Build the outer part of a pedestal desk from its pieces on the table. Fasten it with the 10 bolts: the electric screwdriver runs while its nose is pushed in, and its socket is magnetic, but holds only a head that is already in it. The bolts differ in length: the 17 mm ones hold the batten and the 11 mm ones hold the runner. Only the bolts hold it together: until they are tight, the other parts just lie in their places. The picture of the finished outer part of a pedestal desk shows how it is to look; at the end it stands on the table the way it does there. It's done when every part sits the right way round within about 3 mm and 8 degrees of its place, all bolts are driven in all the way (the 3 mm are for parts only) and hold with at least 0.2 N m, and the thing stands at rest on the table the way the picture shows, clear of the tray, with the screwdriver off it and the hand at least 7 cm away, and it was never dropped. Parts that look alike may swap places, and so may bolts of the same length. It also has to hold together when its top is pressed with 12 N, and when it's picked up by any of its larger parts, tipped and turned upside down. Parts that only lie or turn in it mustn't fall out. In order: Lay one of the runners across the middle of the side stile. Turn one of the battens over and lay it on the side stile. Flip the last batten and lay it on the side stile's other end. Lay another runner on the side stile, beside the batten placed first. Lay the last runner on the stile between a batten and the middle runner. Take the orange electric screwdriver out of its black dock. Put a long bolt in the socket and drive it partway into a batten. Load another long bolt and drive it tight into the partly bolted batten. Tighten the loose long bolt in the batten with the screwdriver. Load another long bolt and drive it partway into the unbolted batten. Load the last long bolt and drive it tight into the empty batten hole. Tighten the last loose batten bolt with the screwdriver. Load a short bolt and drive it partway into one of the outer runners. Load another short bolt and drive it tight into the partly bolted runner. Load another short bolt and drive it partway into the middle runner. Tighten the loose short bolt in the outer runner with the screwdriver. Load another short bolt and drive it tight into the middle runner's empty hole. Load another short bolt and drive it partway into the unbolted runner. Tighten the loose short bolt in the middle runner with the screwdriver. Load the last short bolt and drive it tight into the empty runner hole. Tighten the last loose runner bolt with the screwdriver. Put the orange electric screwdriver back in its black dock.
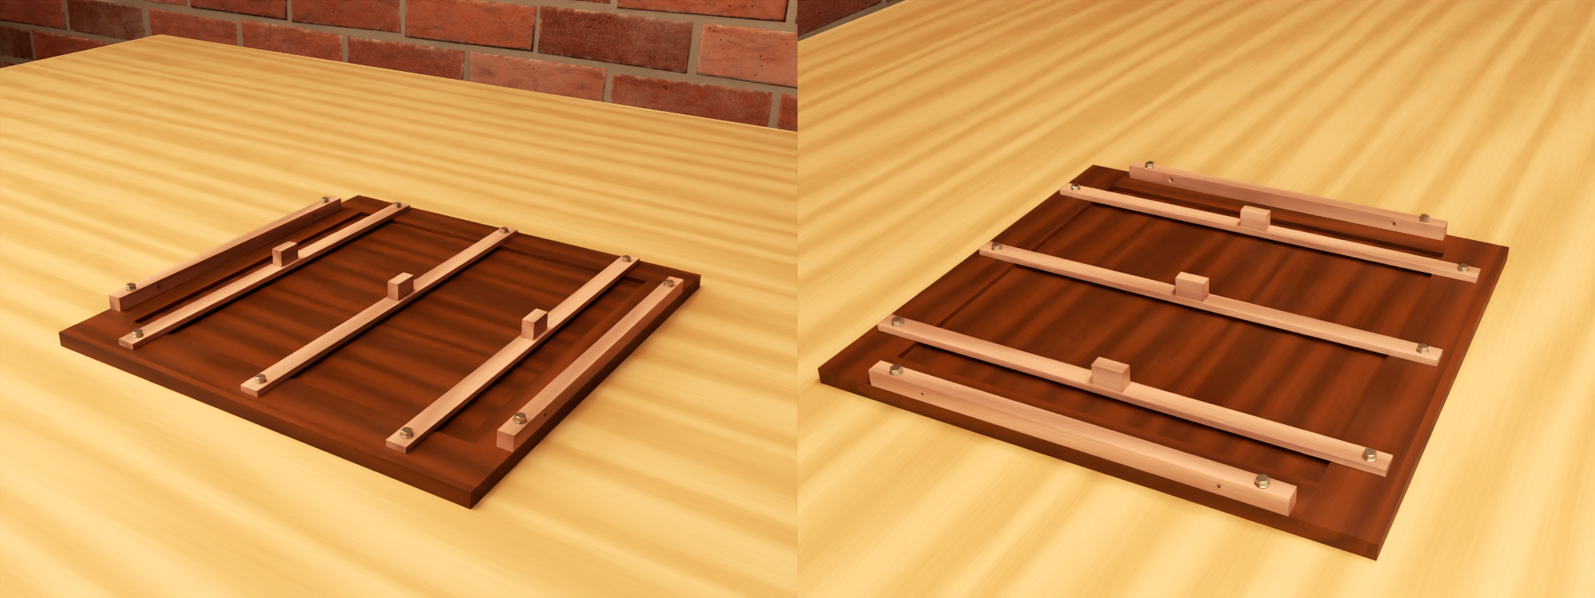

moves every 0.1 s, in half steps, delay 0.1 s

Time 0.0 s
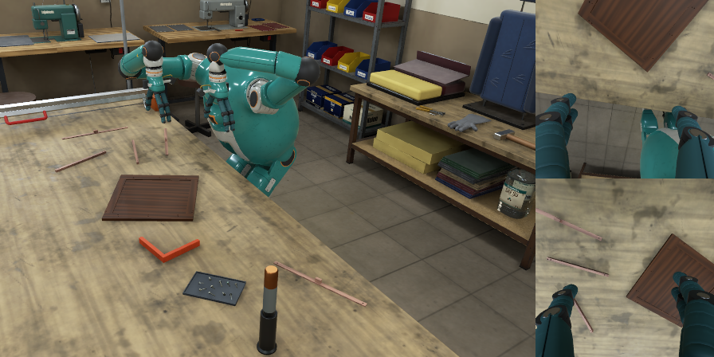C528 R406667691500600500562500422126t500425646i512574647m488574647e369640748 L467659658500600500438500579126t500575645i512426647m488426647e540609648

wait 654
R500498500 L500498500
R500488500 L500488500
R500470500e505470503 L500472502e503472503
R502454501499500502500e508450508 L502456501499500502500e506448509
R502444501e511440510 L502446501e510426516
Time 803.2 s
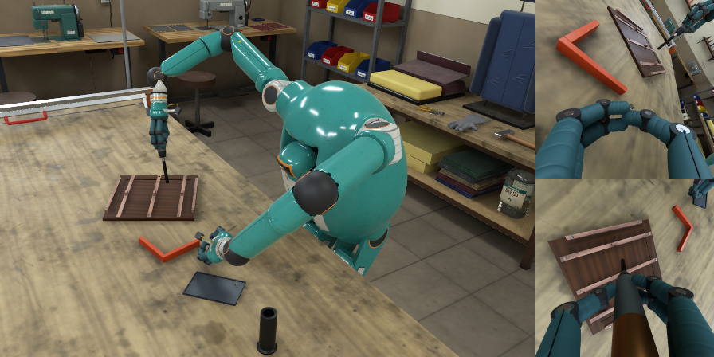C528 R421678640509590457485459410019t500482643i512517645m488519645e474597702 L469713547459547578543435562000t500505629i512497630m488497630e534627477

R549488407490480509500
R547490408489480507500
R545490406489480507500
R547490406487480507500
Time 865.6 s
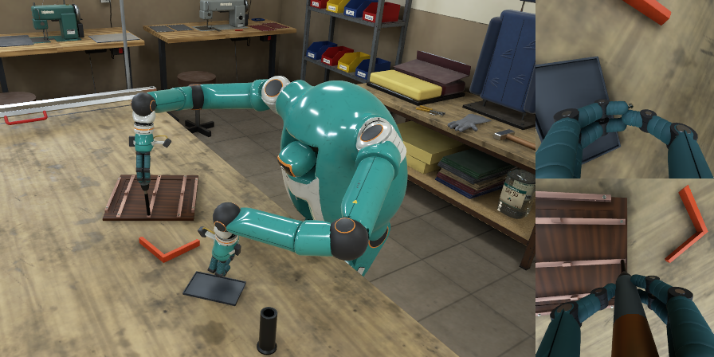C528 R413686599500599483510483402019t500481643i512516645m488519646e446643675 L482715527492590543548465580000t500505628i512496630m488495630e554654471

R480514536473500484500 L459498584571472530500t500497499
R483514531478500485500 L471498567554478528500t500497498i500503499m500503499
R485514524483500488500 L484496543534484520500
R492504516490500492500 L493496522517490512500t500497498
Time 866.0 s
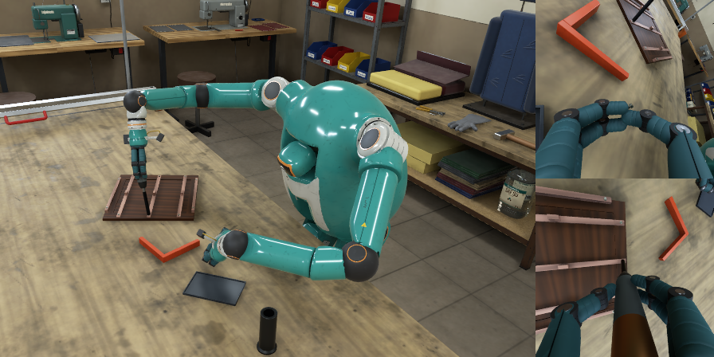C528 R409689607512592462506461408019t500482643i512516645m488520646e452646684 L472713546464552577543436563000t500505628i512496630m488496630e565675478

R496494509 L500502508507496504500m500503499
R499482502
R503472497 Li500503498
R519466487499496502500
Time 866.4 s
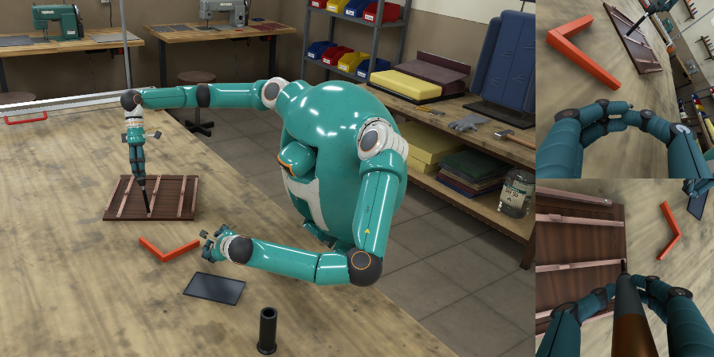C528 R408687609514590460506459409019t500481643i512516645m488520646e452645684 L472712548460547579544434561000t500505628i512496630m488497630e566677479

R537464474495492503500
R558470461491490504500
R576476448489488505500
R587480443487486505500
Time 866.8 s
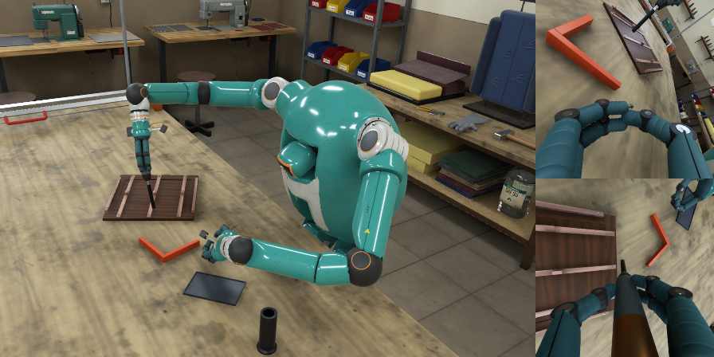C528 R415680603514589457511455411019t500481643i512516645m488520646e452644686 L472712548460547579544434561000t500505628i512496630m488497630e566677479

R588482441484484504500
R588484441484484504500
R586486441486484503500e497514488
R586488441486484501500 L500500500
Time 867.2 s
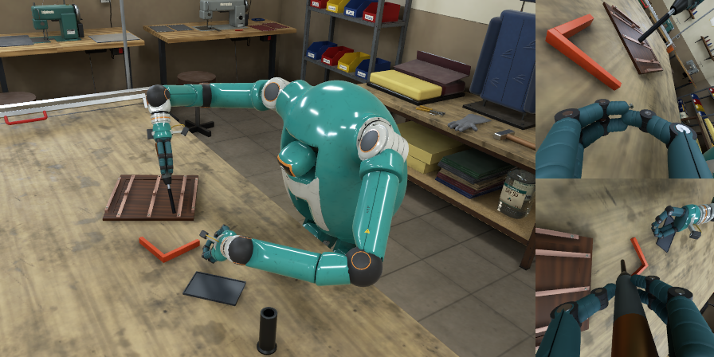C528 R437675589516584449524446419019t500481643i512516645m488520646e453647685 L472712548460547579544434561000t500505628i512496630m488497630e566677479

R588488441484484502500
R579494445486486501500
R564498449488488503500
R545514458494492501500
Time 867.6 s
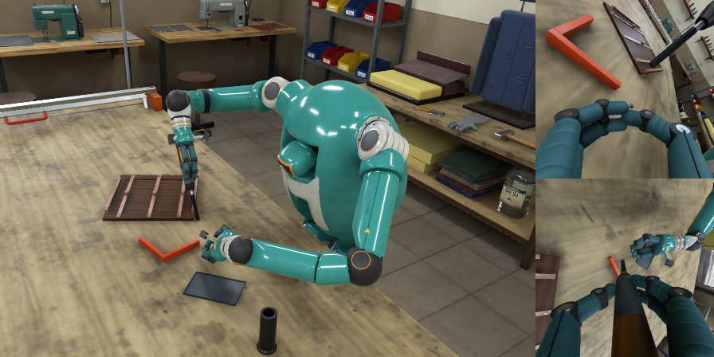C528 R455674576520579442534439428019t500481643i512516645m488520646e451652679 L472712548460547579544434561000t500505628i512496630m488497630e566676479

R531526466496496499500
R518526475
R511520485
R504510493
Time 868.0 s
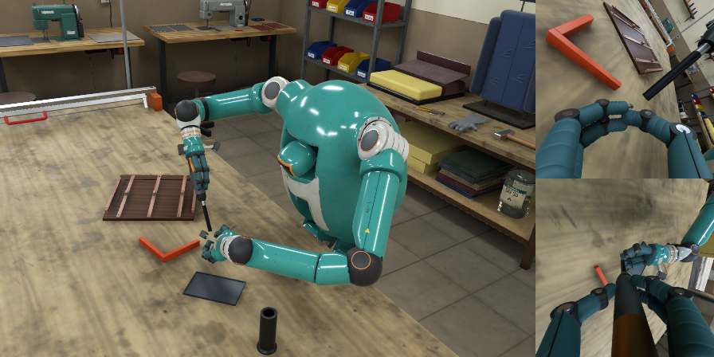C528 R461678569522578441536437431019t500481643i512516645m488520646e451657674 L472712548460547579544434561000t500505628i512496630m488497630e566676479

hold
hold
hold
hold
Rt500527487
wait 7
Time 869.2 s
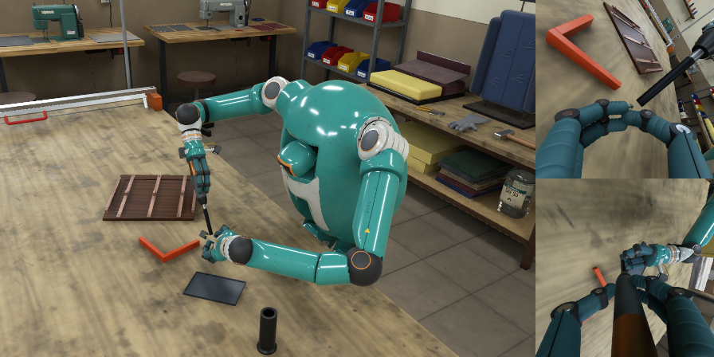C528 R462679568522578441536437431019t500481643i512516645m488519646e451658674 L472712548460547579544434561000t500505628i512496630m488497630e566676479

hold
hold
hold
Rt500527486
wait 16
R500500500
R497504497
R496508493
R498506492
R501504496
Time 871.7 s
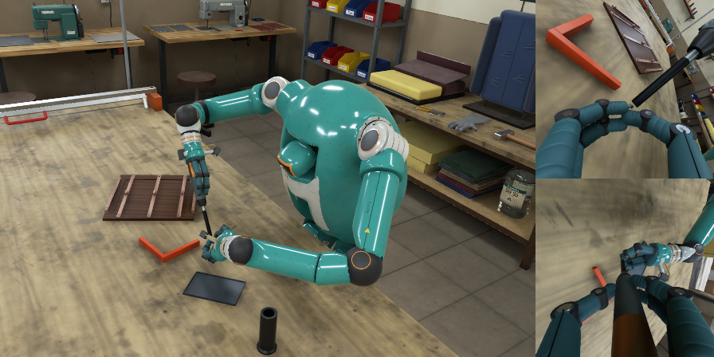C528 R461681567522578441536437431019t500481643i512516645m488519646e451658673 L472712548460547579544434561000t500505628i512496630m488497630e566676479

R501504496
R501506498500502500500
R500504500501506498500
R500502500504512493500
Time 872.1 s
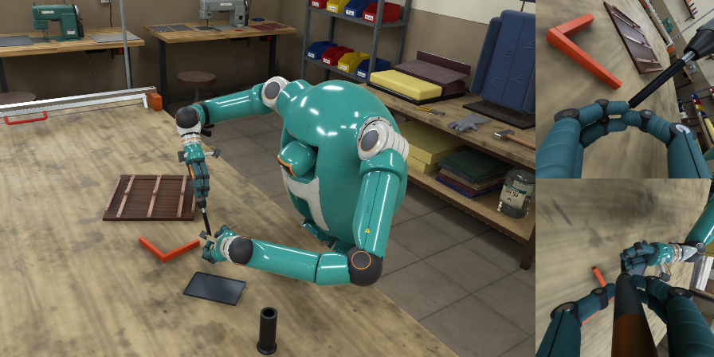C528 R461682567522578441535437430019t500481643i512516645m488519646e451659672 L472712548460547579544434561000t500505628i512496630m488497630e566677479

R501500498509524485500
R501498496511532479500 Lt500497498
R502496493513538476500
R505496495514540474500
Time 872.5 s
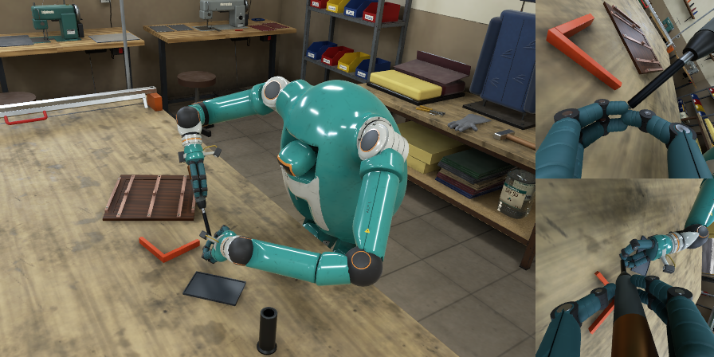C528 R461681566520580443508440420019t500481643i512515645m488519646e450659670 L472712548460547579544434561000t500504628i512496630m488497630e566677479

R506498500514542472500
R505500503511536477500 Lt500499499i500502499m500501499
R503502503504516491500
R500500500497494505500 Lt500498499m500502499
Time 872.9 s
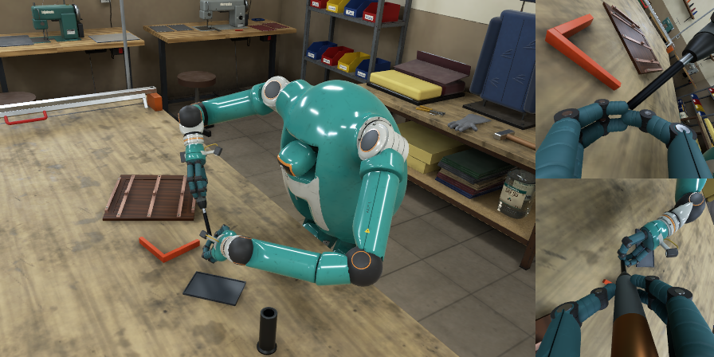C528 R462682566519581444480448417019t500481643i512515645m488519646e449659669 L472712548460547579544434561000t500505628i512496630m488496630e566677479

R498500499492474516500 Li500503499
R498498499487462524500 Lt500497499
R500498500485460524500 Lt500498499i500502499
R500498500485460524500
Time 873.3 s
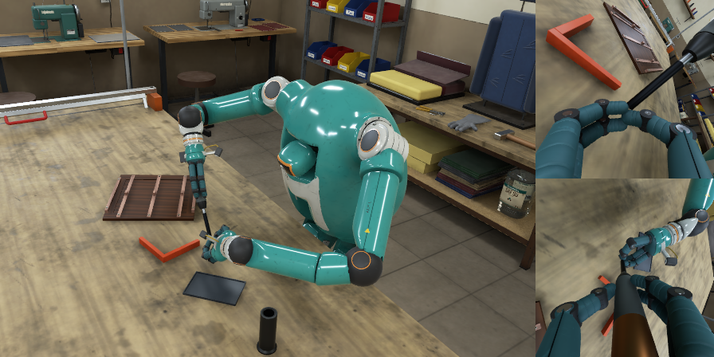C528 R462682566519580443504441419019t500481643i512515645m488519646e450659670 L472712548460547579544434561000t500505629i512496630m488496630e566676479

R500500502486458526500
R501502504486458526500
R499502502485460524500
R496502501485460524500
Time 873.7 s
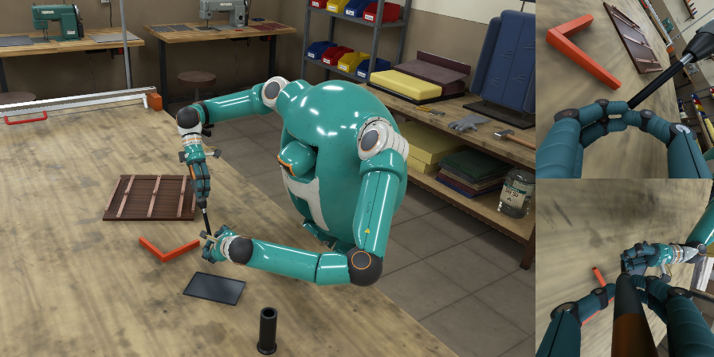C528 R462682567522578441540438433019t500481643i512515645m488519646e450659672 L472712548460547579544434561000t500505629i512496630m488496630e566676479

R496500499486458526500
R498498499486458526500
R500498498486460526500
R500500498486460526500
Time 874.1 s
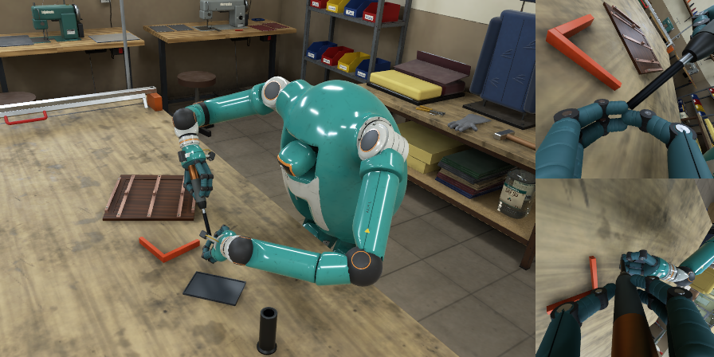C528 R461682566526576440569442457019t500481643i512515645m488519646e451659673 L472712548460547579544434561000t500505629i512495630m488496630e566676479

R500500498486460526500
R498498500486460526500
R498498499486458526500
R500500498487466522500
